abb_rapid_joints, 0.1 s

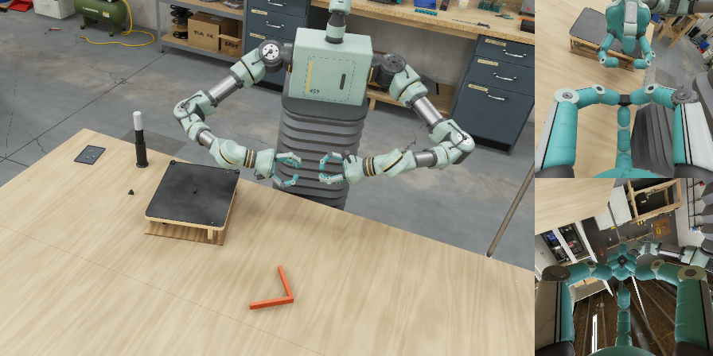R joints 42 50 -55 106 -58 56 45, 430 -64 227, -5 99 -14, -67 7 74, 33, tips 0 -25 132, 21 12 133, -21 12 133. L joints 63 42 -72 107 -75 57 -108, 432 4 222, -16 -89 -43, -64 -24 73, 16, tips 0 17 132, 13 -7 132, -14 -8 131. Torso joints 372. Base. Camera 1699 -101 1162, -79 -4 -61, -11 99 8
T_ROB_R: MoveAbsJ [42.4,49.6,-54.9,105.9,-57.6,56.2,45.3], vmax, fine, tool0;
T_ROB_R: g_MoveTo 33.1;
T_ROB_R: Set_thumb [0.0,-24.8,132.3];
T_ROB_R: Set_index [21.1,12.2,132.9];
T_ROB_R: Set_middle [-21.2,12.3,132.9];
T_ROB_L: MoveAbsJ [63.2,42.3,-72.2,106.7,-74.7,56.9,-108.4], vmax, fine, tool0;
T_ROB_L: g_MoveTo 15.7;
T_ROB_L: Set_thumb [0.0,17.3,131.6];
T_ROB_L: Set_index [13.0,-6.7,131.6];
T_ROB_L: Set_middle [-13.6,-7.9,131.4];
Set_torso [371.9];
Set_base [0.0,0.0,0.0];

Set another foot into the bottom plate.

T_ROB_R: MoveAbsJ [42.7,48.4,-55.6,106.3,-57.7,54.3,48.1], vmax, fine, tool0;
T_ROB_R: g_MoveTo 32.7;
T_ROB_R: Set_thumb [0.0,-24.6,132.4];
T_ROB_R: Set_index [21.2,12.2,132.8];
T_ROB_R: Set_middle [-21.3,12.3,132.9];
T_ROB_L: MoveAbsJ [62.5,41.4,-71.6,107.0,-74.4,56.0,-109.6], vmax, fine, tool0;
T_ROB_L: g_MoveTo 1.2;
T_ROB_L: Set_thumb [0.0,13.8,130.6];
T_ROB_L: Set_index [10.2,-6.0,130.5];
T_ROB_L: Set_middle [-6.9,-2.0,124.7];
